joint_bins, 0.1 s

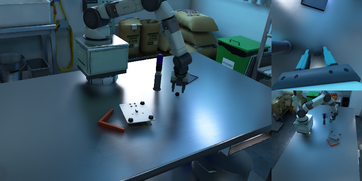R joints -29 62 4 92 29 37 46, 374 299 37, -28 24 -93, 64 77 0, 44. Camera 1450 -645 749, -75 47 -46, 50 86 6

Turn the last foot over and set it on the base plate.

114 125 118 133 125 119 138 119
